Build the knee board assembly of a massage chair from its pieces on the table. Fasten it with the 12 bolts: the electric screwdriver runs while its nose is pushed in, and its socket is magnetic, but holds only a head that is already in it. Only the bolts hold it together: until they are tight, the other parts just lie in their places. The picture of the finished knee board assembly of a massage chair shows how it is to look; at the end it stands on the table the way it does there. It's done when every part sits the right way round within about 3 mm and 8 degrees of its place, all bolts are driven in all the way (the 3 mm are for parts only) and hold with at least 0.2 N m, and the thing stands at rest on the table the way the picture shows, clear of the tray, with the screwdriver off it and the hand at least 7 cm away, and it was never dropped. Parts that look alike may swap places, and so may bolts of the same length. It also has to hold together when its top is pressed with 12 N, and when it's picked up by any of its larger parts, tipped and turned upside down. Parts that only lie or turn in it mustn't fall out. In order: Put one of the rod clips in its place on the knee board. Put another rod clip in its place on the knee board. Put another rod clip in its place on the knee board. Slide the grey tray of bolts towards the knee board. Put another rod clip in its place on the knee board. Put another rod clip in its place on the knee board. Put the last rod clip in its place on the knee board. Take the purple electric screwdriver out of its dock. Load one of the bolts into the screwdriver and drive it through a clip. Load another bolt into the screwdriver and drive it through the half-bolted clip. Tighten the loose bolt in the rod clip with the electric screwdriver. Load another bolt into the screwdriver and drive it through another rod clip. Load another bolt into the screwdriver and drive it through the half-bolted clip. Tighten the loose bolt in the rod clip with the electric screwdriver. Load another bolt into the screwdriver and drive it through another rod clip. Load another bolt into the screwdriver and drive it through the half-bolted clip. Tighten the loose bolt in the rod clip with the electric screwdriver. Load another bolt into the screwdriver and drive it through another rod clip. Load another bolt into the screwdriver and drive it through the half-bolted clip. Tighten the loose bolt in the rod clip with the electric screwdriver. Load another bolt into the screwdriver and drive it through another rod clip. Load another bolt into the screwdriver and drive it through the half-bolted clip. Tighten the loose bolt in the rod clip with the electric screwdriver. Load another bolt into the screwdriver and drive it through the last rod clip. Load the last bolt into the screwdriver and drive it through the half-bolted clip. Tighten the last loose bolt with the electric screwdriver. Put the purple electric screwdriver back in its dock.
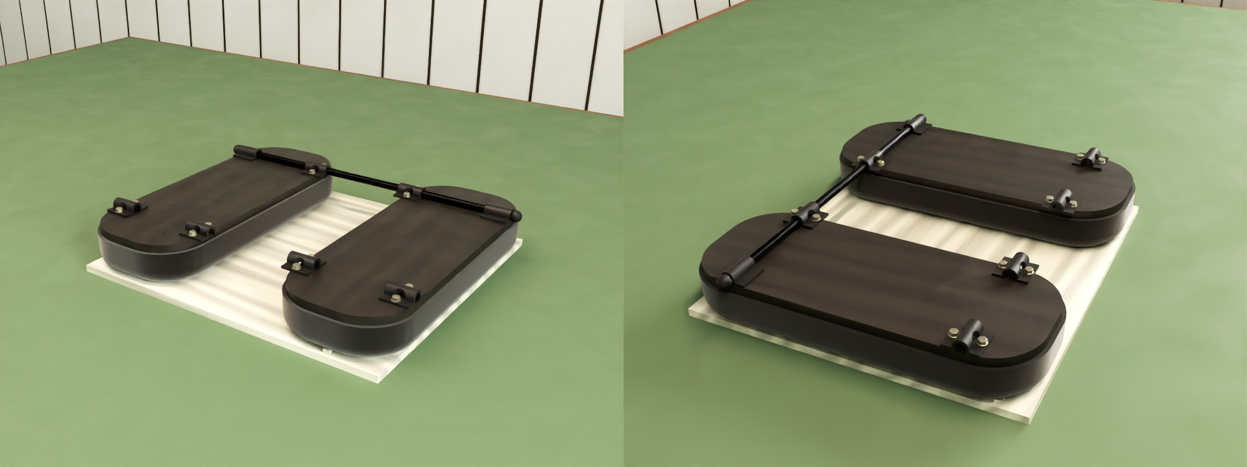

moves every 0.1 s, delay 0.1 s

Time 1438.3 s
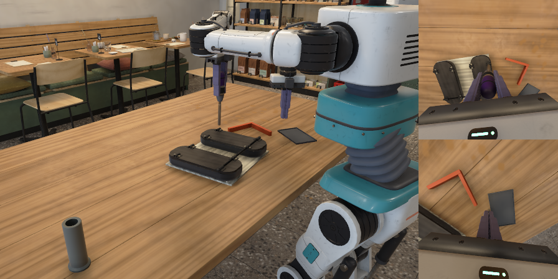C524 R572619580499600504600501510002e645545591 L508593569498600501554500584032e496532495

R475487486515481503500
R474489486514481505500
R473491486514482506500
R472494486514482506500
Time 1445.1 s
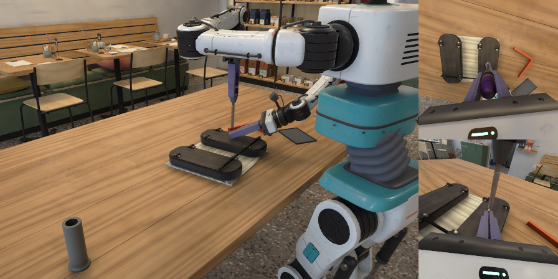C524 R519628551412544517519499598002e631564581 L520589550499600501533500594032e489532483

hold
hold
hold
hold
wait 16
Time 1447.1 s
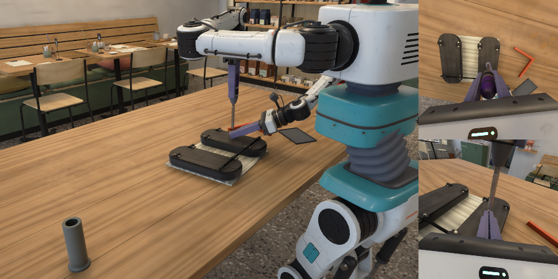C524 R519628551412544517519499598002e631564581 L520589550499600501533500594032e489532483

hold
hold
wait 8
L498501501
L495502501
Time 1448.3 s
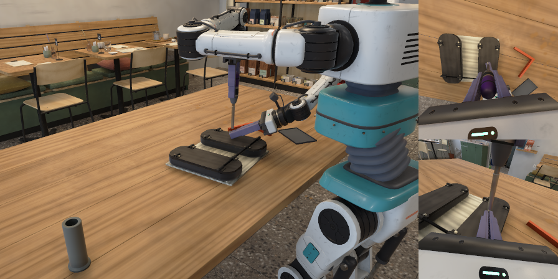C524 R519628551412544517519499598002e631564581 L520589550499600501533500594032e488532483

L494503502
L495505502
L498505501500500501500
L499503501
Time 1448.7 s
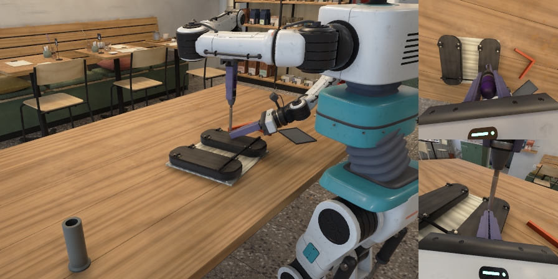C524 R519628551412544517519499598002e631564581 L518591551498600501533500594032e488533483

L500502501
hold
L499501500
L498501501
hold
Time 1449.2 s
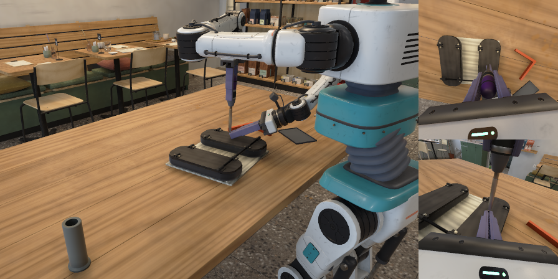C524 R519628551412544517519499598002e631564581 L518592551498600501533500594032e488533483

L499501499
L501501498
L501501497
L501501499499498500500
